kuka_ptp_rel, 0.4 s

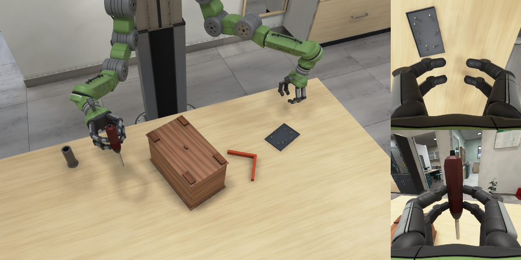R joints 31 6 55 57 82 -61 55, 727 -377 1146, 97 26 1, 26 -96 -5, 23, tips 19 -21 144, 18 18 144, -18 19 144, -18 -20 144. L joints 35 23 70 1 58 -125 21, 535 441 887, 5 -25 -97, -99 -17 -1, 34, tips 18 25 131, 18 -25 131, -18 -24 130, -18 24 130. Torso joints 665. Base. Camera 1448 -363 1988, -61 23 -76, 34 94 0

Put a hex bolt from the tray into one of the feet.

R: PTP_REL {A1 0.38, A2 -0.98, A3 0.72, A4 0.92, A5 0.25, A6 -0.48, A7 0.50}
R: GRIP(8.1)
L: PTP_REL {A1 0.30, A2 -1.43, A3 1.97, A4 -0.04, A5 0.45, A6 -0.53, A7 0.10}
L: GRIP(33.6)
SET_base({forward 79.8, left -1.9, turn_left 0.00})
